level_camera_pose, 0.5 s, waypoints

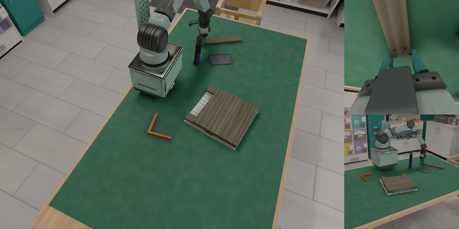R 210 1088 1369, 0 100 0, 11 0 -99, 51. Camera 1108, 0 83 56, 100 0 0
R553772592500600500511500401051

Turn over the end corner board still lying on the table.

R555732599452588505489500401041
